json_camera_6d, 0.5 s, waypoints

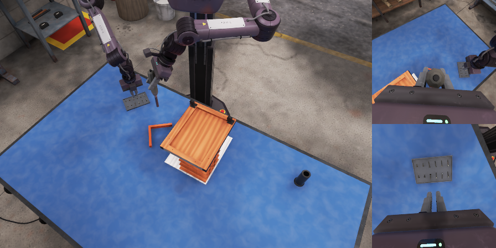R -288 -165 1420, 4 56 83, 91 -36 20, 10. L -149 -167 1054, -52 61 60, -28 -79 55, 30. Base. Camera 1186, -4 -56 -83
{"right": {"position": [-0.288, -0.165, 1.420], "rotation": [-0.406, -0.747, 0.527, 0.913, -0.356, 0.199], "gripper": 0.010}, "left": {"position": [-0.149, -0.167, 1.054], "rotation": [-0.803, -0.117, -0.584, -0.284, -0.786, 0.549], "gripper": 0.030}, "base": [0.000, 0.000, 0.000]}

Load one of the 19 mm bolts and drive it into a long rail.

{"right": {"position": [-0.291, -0.166, 1.421], "rotation": [-0.406, -0.746, 0.528, 0.913, -0.356, 0.198], "gripper": 0.010}, "left": {"position": [-0.152, -0.169, 1.055], "rotation": [-0.805, -0.116, -0.582, -0.284, -0.786, 0.549], "gripper": 0.000}, "base": [0.000, 0.000, 0.000]}
